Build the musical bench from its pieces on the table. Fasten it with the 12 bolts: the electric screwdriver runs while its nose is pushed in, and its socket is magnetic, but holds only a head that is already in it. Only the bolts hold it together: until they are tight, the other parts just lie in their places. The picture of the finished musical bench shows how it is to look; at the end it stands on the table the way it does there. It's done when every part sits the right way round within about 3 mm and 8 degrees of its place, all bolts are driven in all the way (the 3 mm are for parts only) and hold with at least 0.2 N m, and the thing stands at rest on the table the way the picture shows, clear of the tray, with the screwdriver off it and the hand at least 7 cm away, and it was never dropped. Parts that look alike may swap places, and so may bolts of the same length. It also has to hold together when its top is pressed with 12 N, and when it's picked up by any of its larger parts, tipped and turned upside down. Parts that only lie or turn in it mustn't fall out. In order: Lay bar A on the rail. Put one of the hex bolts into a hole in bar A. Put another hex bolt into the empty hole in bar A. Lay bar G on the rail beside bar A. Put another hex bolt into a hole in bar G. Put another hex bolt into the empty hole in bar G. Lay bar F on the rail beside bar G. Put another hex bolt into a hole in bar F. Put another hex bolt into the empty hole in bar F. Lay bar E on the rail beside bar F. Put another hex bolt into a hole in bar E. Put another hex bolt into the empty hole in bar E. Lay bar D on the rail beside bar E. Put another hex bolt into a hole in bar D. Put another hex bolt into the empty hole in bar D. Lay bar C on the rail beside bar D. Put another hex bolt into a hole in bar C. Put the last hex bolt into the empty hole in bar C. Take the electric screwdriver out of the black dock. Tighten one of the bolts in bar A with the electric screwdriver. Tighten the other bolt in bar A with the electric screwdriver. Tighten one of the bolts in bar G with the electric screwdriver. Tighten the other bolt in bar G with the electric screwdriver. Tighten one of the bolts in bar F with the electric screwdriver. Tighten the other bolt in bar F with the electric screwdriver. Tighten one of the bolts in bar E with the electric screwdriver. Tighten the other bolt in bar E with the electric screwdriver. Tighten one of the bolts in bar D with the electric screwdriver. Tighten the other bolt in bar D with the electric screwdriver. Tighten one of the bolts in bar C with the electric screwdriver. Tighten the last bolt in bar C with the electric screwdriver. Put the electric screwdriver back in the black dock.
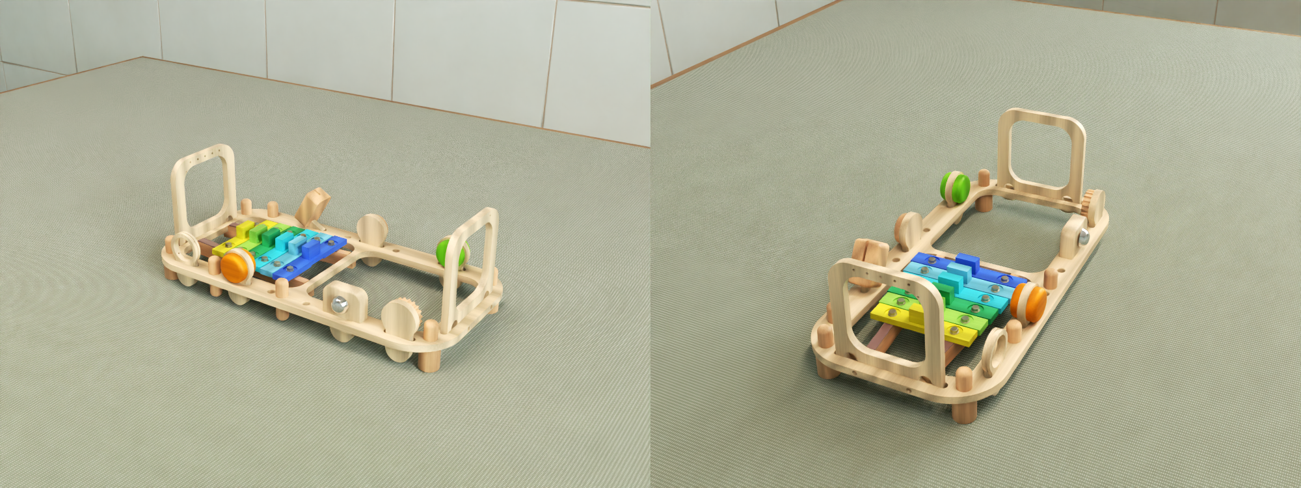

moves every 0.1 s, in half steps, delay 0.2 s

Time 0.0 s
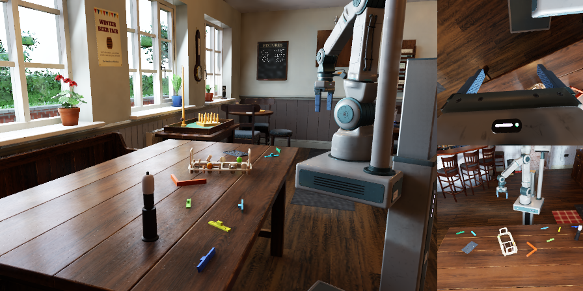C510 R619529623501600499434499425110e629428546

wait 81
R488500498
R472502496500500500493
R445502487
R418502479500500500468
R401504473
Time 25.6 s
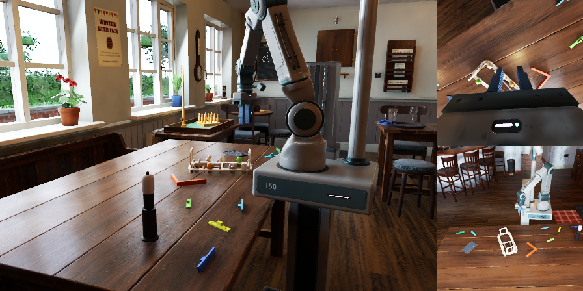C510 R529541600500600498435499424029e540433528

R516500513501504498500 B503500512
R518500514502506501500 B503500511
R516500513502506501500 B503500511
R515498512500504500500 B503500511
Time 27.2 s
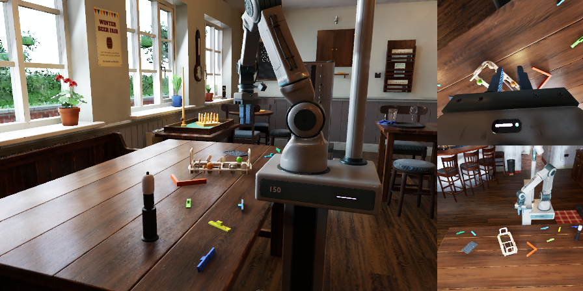C510 R530541601500600498434499425029e536436526

R507500505501504498500 B501500504
R507500505e491504501 B501500503
R505500504 B501500503
R503500503
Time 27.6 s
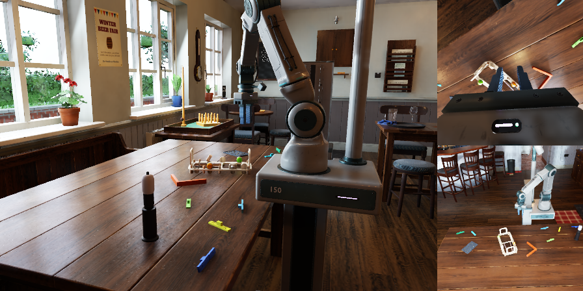C510 R530541601501600499433500425029e535436526

R504500501 B500500502
R504500501499502502500
R503500503
hold
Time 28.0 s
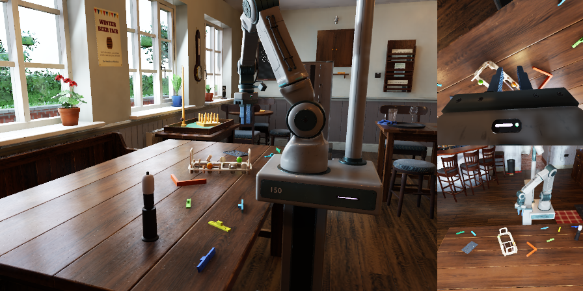C510 R530541601500600499433499425029e534436526

R502500501
hold
hold
hold
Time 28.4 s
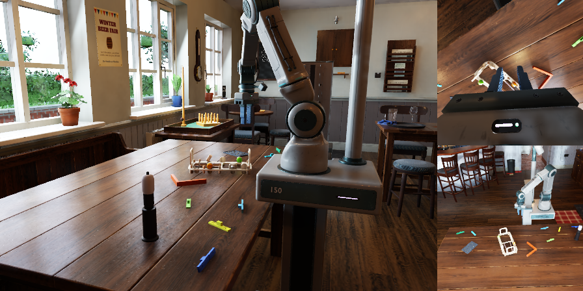C510 R530541602500600498433499426029e534436526

hold
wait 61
R496492499500498500500
R489480496500496500500
R469472481500492500500
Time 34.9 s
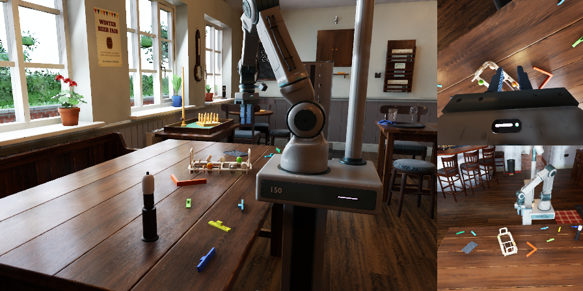C510 R530541601500600498434499425029e535436526

R443470459500486500500
R428476438500480500500
R426486424500474500500
R430496415500470500500
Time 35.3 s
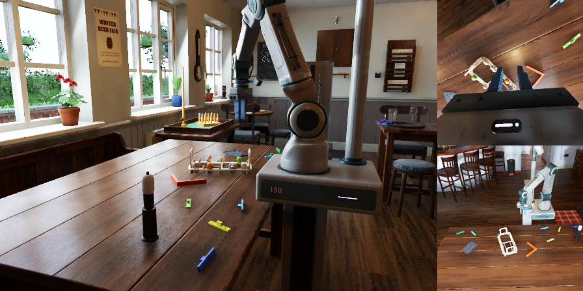C510 R520535594500600499441499419029e539433519

R434506410500470500500
R442514407500468500500
R448520403498466499500
R455524401498464499500
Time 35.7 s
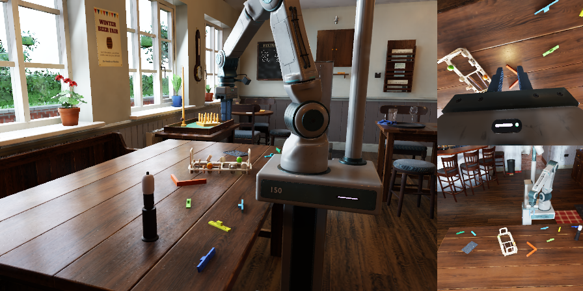C510 R506536575501600499461500408029e548430512

R461526401500462500500
R467528402500460500500
R472530401499460497500
R474534400498462493500
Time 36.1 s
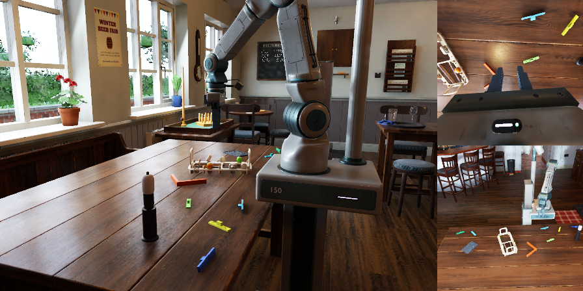C510 R498541556502600500484500401029e552429510

R476538401498462489500
R480542402499460485500
R485544406503462482500
R493550407505462481500
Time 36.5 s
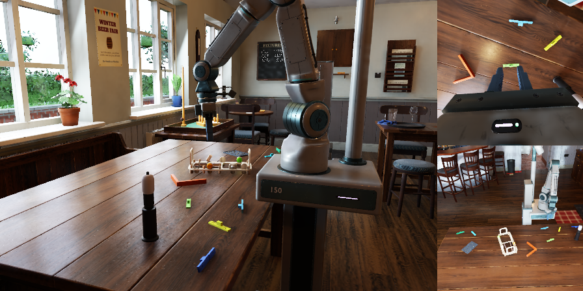C510 R492549532510600501517499401029e546430503

R501554404505464481500
R504558401506466483500
R501560404508466486500
R501562408507468488500
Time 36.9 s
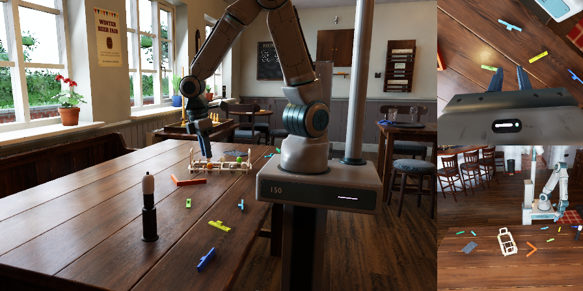C510 R492561512522597510542500409029e535435491

R505564414506470490500
R510568424505472493500
R513574432502476494500
R515570446501482496500
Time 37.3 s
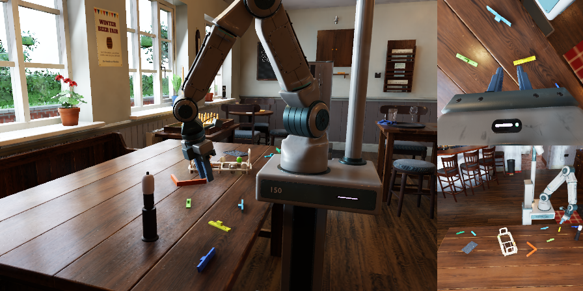C510 R493575494527594521562500422029e526444476

R515560461501486498500
R514544475500490500500
R509530488499494502500
R504516495
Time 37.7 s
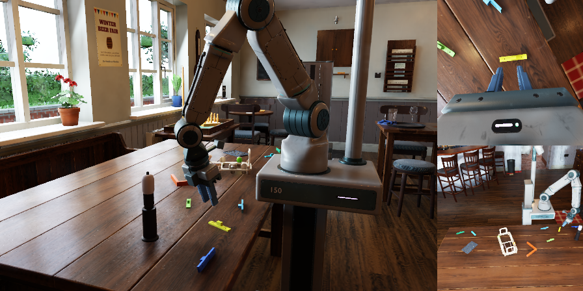C510 R496587485526593525570500429029e520451468

R503506499
hold
hold
hold
hold
